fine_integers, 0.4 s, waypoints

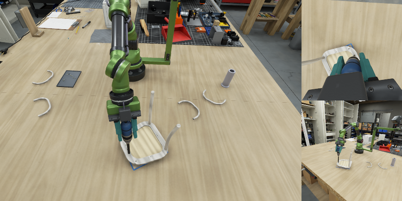R 553 45 182, 37 9 -93, 26 -96 1, 38. Camera 835 110 656, -68 1 -73, -2 100 3
55340,4483,18224,-30159,-4059,-5967,3814

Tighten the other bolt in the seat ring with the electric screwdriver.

55257,4641,17633,-30065,-4014,-5907,2892
